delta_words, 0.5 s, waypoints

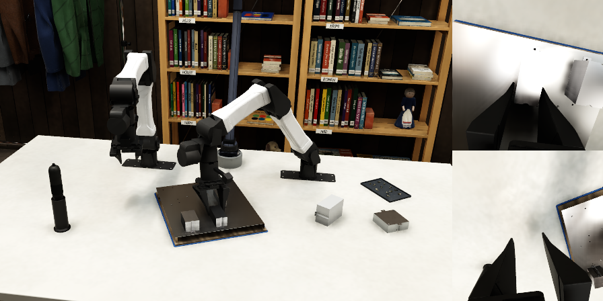R -305 660 1434, -1 100 0, 99 1 12, 46. L -18 745 1264, 8 96 -25, -95 0 -30, 42. Camera 791, 1 40 92, 100 -2 0

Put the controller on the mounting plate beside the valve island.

R right 0 L right 1 up 47 away 9 ccw 1
